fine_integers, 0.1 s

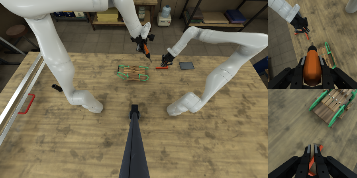R 469 -257 116, -20 42 -89, 78 62 11, 9. L 423 -57 339, 12 -41 -90, -91 32 -27, 33. Camera -101 2 803, 41 1 -91, 3 -100 0
46936,-25738,11574,-11608,-24805,-4242,860,42311,-5681,33860,16425,-24370,6366,3292

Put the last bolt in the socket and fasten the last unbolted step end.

48182,-30010,11401,-9684,-26474,-4313,930,45193,-6317,32693,14438,-23902,8019,2315
